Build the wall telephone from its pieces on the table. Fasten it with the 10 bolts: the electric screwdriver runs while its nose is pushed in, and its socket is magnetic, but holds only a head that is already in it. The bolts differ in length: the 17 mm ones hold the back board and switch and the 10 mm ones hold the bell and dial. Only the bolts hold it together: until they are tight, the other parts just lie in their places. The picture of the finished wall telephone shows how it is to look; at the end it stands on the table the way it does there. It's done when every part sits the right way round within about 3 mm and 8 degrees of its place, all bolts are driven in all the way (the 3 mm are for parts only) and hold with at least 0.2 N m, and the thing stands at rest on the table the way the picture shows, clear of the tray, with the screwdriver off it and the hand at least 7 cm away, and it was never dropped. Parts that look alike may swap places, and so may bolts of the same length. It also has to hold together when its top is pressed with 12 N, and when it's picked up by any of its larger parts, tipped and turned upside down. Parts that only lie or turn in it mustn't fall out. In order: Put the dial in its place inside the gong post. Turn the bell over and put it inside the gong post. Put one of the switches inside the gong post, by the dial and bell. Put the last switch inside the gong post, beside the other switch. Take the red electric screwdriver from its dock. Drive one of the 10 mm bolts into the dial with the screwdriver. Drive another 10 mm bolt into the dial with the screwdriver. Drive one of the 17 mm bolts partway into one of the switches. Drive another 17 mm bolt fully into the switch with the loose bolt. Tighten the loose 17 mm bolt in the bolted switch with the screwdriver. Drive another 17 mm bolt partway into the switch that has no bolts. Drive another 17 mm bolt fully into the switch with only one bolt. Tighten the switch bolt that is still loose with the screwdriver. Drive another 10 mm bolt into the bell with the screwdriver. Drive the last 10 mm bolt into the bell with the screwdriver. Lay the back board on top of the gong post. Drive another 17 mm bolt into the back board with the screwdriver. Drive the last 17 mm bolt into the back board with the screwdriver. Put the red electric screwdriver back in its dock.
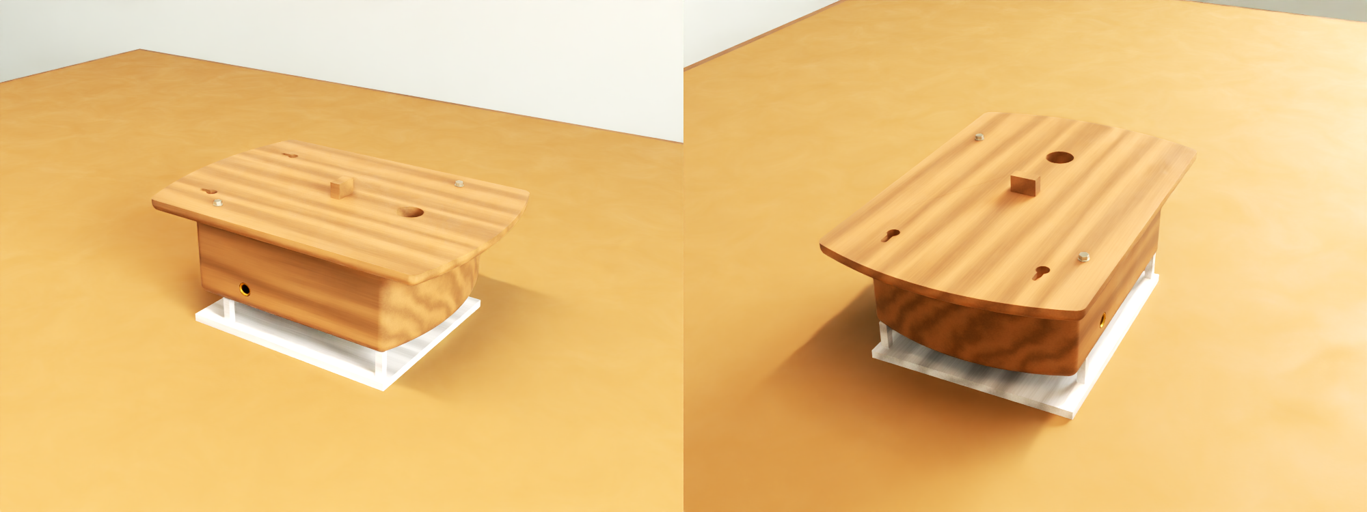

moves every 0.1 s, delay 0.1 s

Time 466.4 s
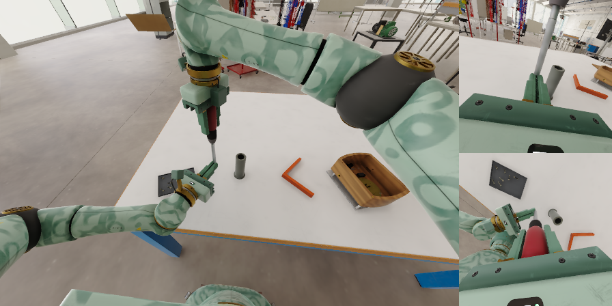C547 R487566334500600500558500582035e549523299 L488606334549508587587500450002e391584272 E506548

hold
hold
hold
hold
hold
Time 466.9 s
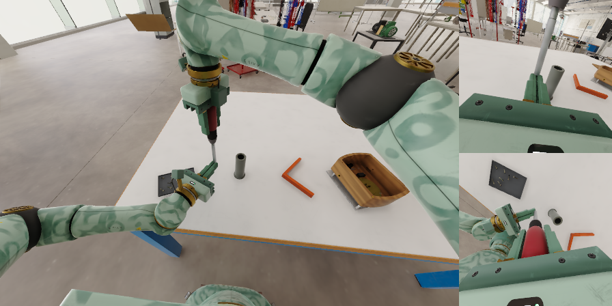C547 R487566334500600500557500582035e549523299 L488605334549508587587500450001e391584272 E506548

L500497499501500499508
hold
hold
L500498500501499500508
R500502499499500500490
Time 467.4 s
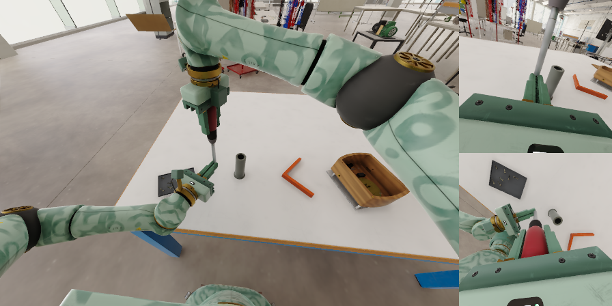C547 R487566334500600501557500582035e550523299 L488605334550507586587500450003e391584272 E506548

R500502499499500499490
R499502499499500499490
R500502499499500499490
hold
R500498499500500500500 L500499499500500500500
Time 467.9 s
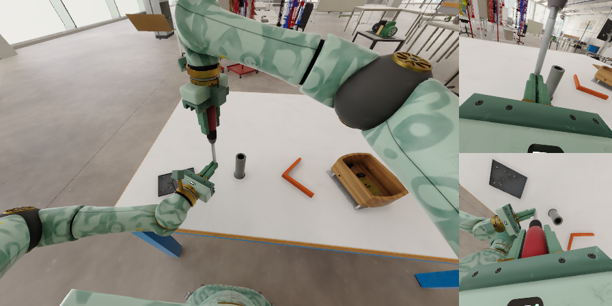C547 R487566334500600500557500582034e549523299 L488605334549508587587500451003e392584272 E506548

hold
hold
R500501499
hold
L500499499500500500508
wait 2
R500502500
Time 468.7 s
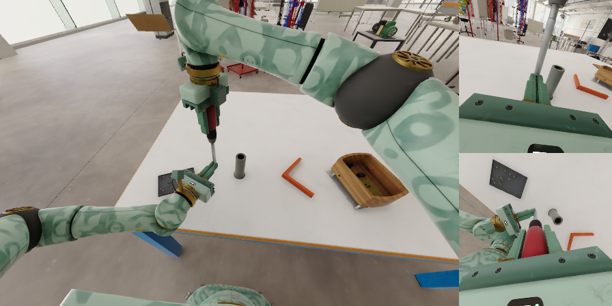C547 R487566334501600499557500582035e549523299 L488606334549508587587500451002e391584272 E506548

R500504500501501500500 L500498500
R500504499
hold
hold
hold
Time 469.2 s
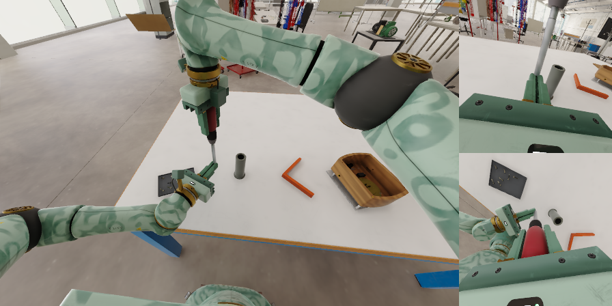C547 R487567334501600500558500582035e549523299 L488606334549509587587500451003e391584272 E506548

hold
hold
hold
R501500500
R500498500 L500498499501500500515
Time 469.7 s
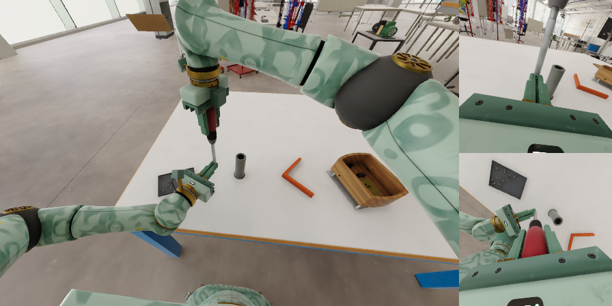C547 R487567334500600500558500582035e549523299 L488606334549509587587500451002e391584272 E506548

R500498499 L501498499501500499513
hold
hold
hold
R500497500
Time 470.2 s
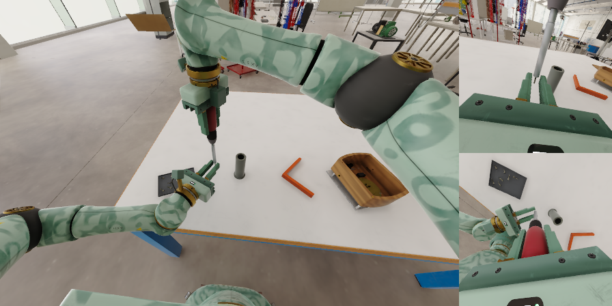C547 R487566334501600500558500582035e549523299 L488605334549508587587500451016e391584272 E506548

R500496500
R500495499
R500493499
R501492499
R500492499
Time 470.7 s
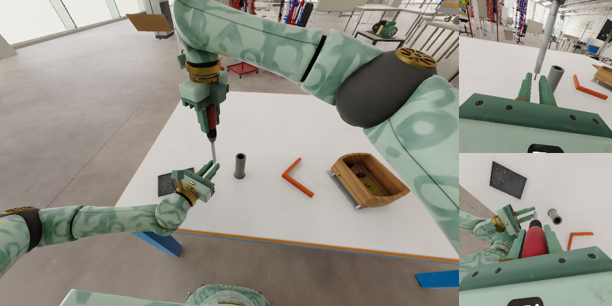C547 R487564334501600500558500582035e549522298 L488605334549508587587500451016e391584272 E506548

R500494499
hold
hold
hold
hold
hold
hold
hold
hold
R500498499
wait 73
R502496499 L498499497
R507491499 L494499491499500500500
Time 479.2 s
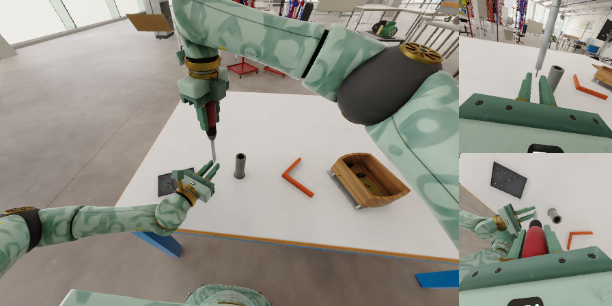C547 R487563334501600500558500582035e549521298 L488605334549508587587500451016e391584272 E506548

R518490499 L491500488495499497497
R533495498 L490504493487498493508
R546500498 L490508500479497490500
R551502498 L490509505475495487497
R551502498 L490508506474493486500
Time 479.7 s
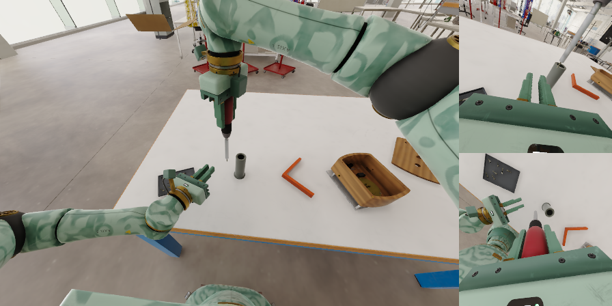C547 R501561334500600501558499582035e563520299 L483607331548519586587482455014e387582269 E506548

R551502497 L489509505473492487497
R551502497e544508491 L489509505473490488500
R551502498 L489509505473488488503e498488509
R551502498 L490510505474487488500
R550501497 L489509505475486489500
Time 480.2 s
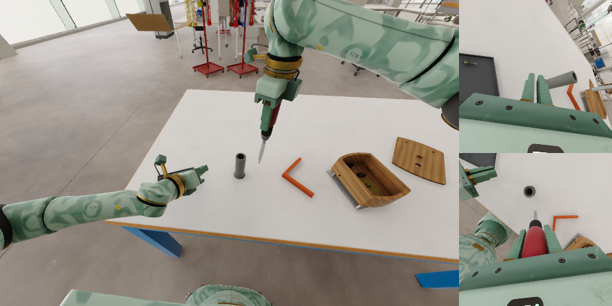C547 R528562333500600501558499582035e588523294 L477612335543549576582444490007e384576272 E506548

R550502497 L489509504475485491500
R550503498 L488509504475483492500
R551503498 L488508503475481492500
R551502498 L488508503476480493500
R550501498e526510480 L488508504477480494500
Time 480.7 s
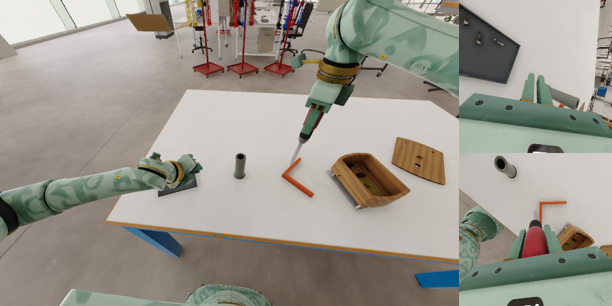C547 R556564333500600500558500582035e608526284 L471618338534574559565437542007e386573276 E506548

R550502498 L488508504478479495500
R550503499 L488508504479478497500
R551501499 L488507503480477498500
R551501498 L488507502480476499500
R550501498 L488507503481475501500
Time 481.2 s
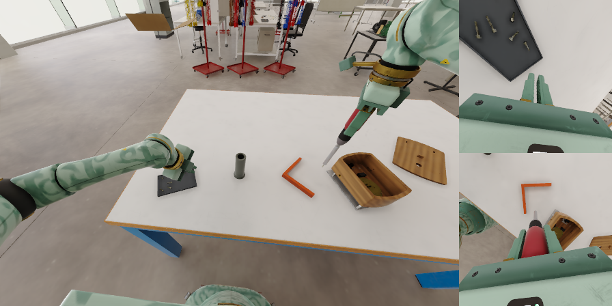C547 R587565332500600500558500582035e622531270 L463622340520592533528462588007e391570284 E506548

R548502498 L488506504482474502500e515491516
R544502498 L487506504482474504500
R537501497 L488505503484475505500
R528500498 L490505502487478505500
R519499499 L492503502490483504500
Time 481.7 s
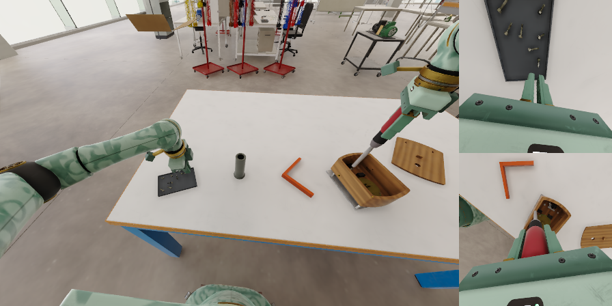C547 R609568332500600500558500582035e627534265 L457626342506599509486492599007e397568291 E506548

R511499499 L494501501494490503500
R505499499 L497500500498495502500
hold
R500498500
hold
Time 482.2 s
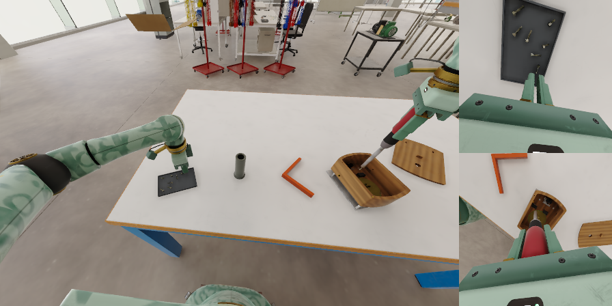C547 R615568332501600500558500582035e627534263 L455627343501600499468501595007e401566294 E506548

hold
hold
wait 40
R498504498
R496512496
R496518495
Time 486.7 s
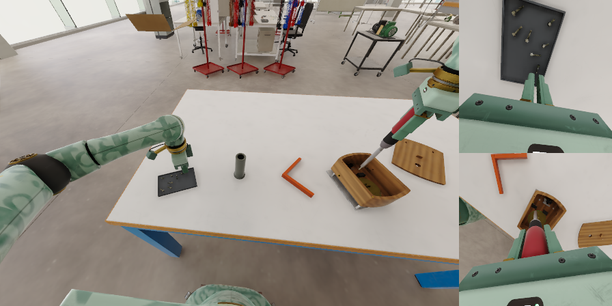C547 R615569332501600500558499582035e628535263 L455627343501600500469501595007e401566294 E506548

R498521497e502515497
R500519499
R500514499
R499507499
R500503499
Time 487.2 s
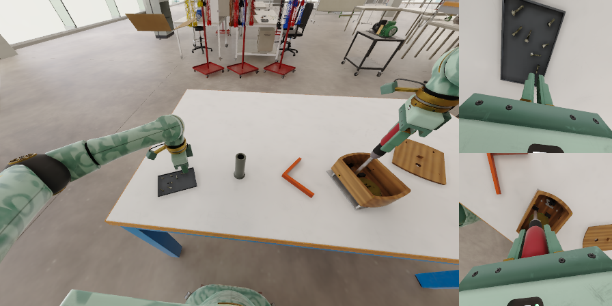C547 R614580331501600500558500582035e629541261 L455627342501600500469501595007e401566294 E506548

R500501499
hold
hold
hold
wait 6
R500500500
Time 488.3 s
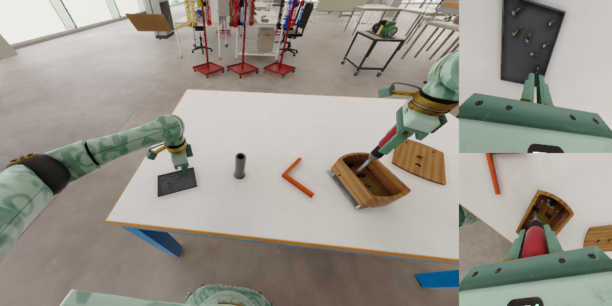C547 R614581331501600500558500582035e629541261 L455627343501600500469501595007e401566294 E506548

hold
R500500499
R500500499
R500501499
hold
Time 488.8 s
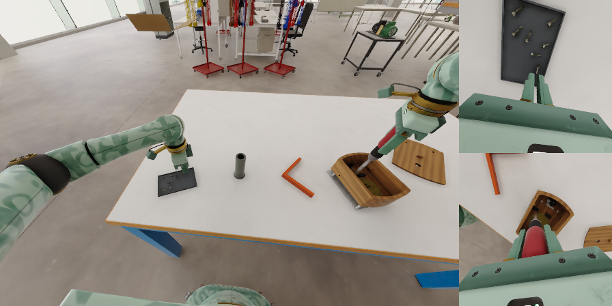C547 R614581331501600500558499582035e629542261 L455627343501600500469501595007e401566294 E506548

hold
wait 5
R500499499
R499497499
R499496499
hold
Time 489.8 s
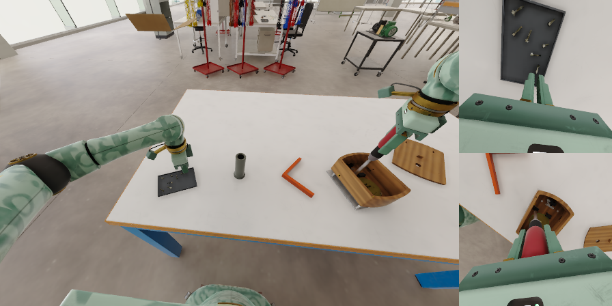C547 R614581331501600500558500582035e629542261 L455627342501600500469501595007e401566294 E506548

hold
hold
R500500500
hold
R500500499
R500500499
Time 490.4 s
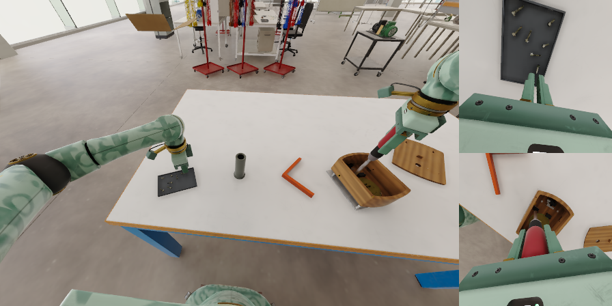C547 R614581331501600500558500582035e629542261 L455627343501600500469501595007e401566294 E506548

R500500499
hold
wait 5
R500499499
R500497499
R500496499
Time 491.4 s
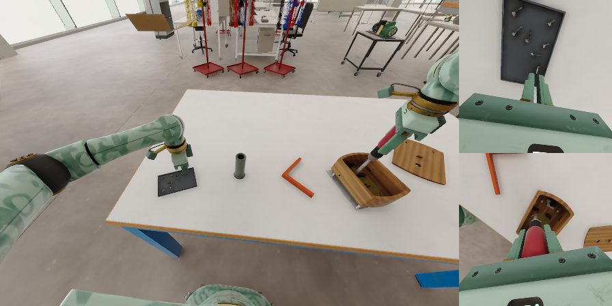C547 R614581331501600500558499582035e629542261 L455627343501600500469501595007e401566294 E506548

hold
hold
R500499499
R500500499
R500500500
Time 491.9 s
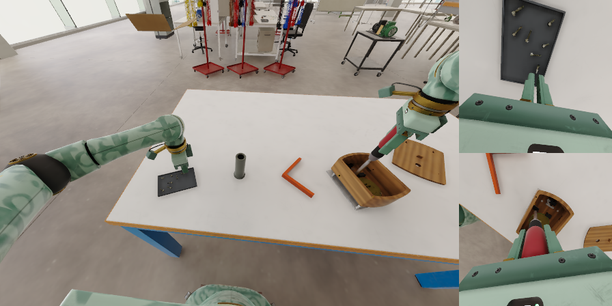C547 R614581331501600500558500582035e629541261 L455627343501600500469501595007e401566294 E506548

R500500500
R499500499
hold
R500500499
hold
hold
